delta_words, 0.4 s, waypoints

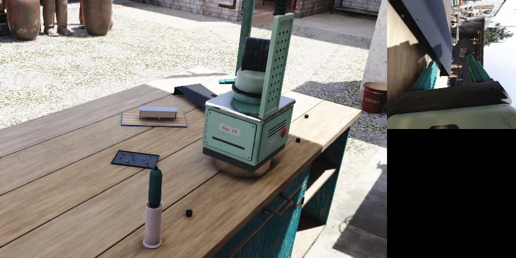R 187 656 1985, -100 10 -1, -9 -98 -18, 67. Camera 1478, 3 40 91, 100 -8 0

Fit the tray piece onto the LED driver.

R left 61 down 6 away 2 tipaway 0
